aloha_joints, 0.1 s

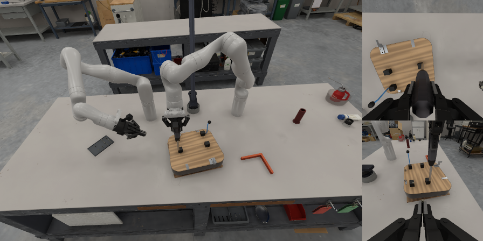R joints -74 55 -68 108 -5 60 105, 408 -313 214, 0 83 -56, 100 0 0, 2. L joints 41 41 -19 54 13 85 -57, 443 -116 279, 2 -1 -100, 0 -100 1, 30. Camera 1043 -77 929, -71 -2 -71, 2 100 -5
[0.723, 0.714, -0.328, 0.947, 0.223, 1.489, -0.988, 0.36, -1.297, 0.966, -1.182, 1.885, -0.091, 1.045, 1.840, 0.02]

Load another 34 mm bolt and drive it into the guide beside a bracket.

[0.722, 0.721, -0.328, 0.947, 0.221, 1.492, -0.987, 0.23, -1.297, 0.966, -1.182, 1.885, -0.091, 1.045, 1.840, 0.00]
